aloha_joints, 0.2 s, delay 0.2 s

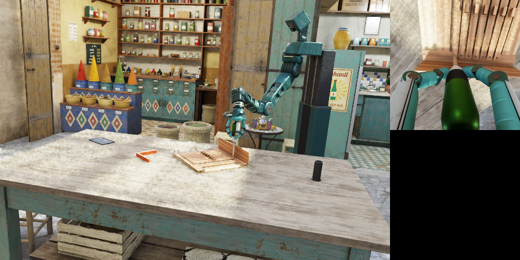R joints -31 41 79 28 -91 136, 522 322 150, 4 -2 -100, -14 -99 1, 23, tips 0 -18 151, 18 11 151, -17 10 151. Torso joints 641. Base. Camera 1077 2058 605, -18 -96 -23, -98 17 5
[-0.544, 0.716, 1.379, 0.489, -1.596, 2.378, 0.16, 0.000, -0.018, 0.151, 0.018, 0.011, 0.151, -0.017, 0.010, 0.151, 0.641, 0.000, 0.000, 0.000]

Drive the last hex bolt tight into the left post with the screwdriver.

[-0.544, 0.706, 1.386, 0.490, -1.591, 2.376, 0.05, 0.002, 0.004, 0.139, -0.019, -0.004, 0.125, 0.018, 0.000, 0.129, 0.641, 0.000, 0.000, 0.000]
